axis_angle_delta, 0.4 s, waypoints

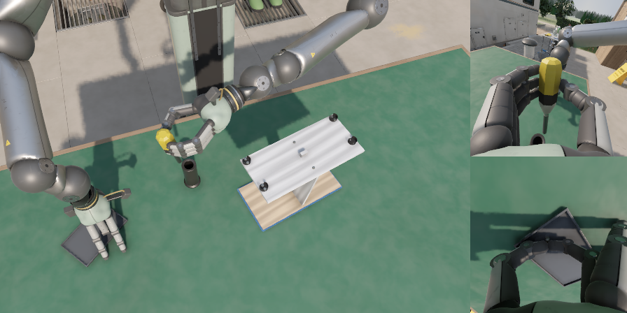R 480 -451 762, 0 0 -100, 100 8 0, 0, tips 0 -9 127, 23 98 133, 0 5 129, -23 98 133. L 461 -228 1027, 29 -95 -14, -94 -31 14, 26, tips 0 24 144, 23 -20 146, 0 -20 146, -23 -20 147. Base. Camera 863 -233 1634, -46 18 -87, 33 94 2

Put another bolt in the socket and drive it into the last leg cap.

right position: -0.3 0.0 0.1; rotation: 0.21 0.98 -0.01 1.1; thumb: 0.0 0.4 -0.2; index: 0.0 -0.7 0.6; middle: 0.0 -0.5 -0.3; ring: 0.0 -0.7 0.6
left position: 0.1 -0.1 0.1; rotation: -0.40 0.81 -0.43 0.3; gripper: 1.2; thumb: 0.0 -2.4 -1.0; index: 0.0 1.3 -0.4; middle: 0.0 1.3 -0.4; ring: 0.0 1.4 -0.5
base: 0.0 0.0 0.0
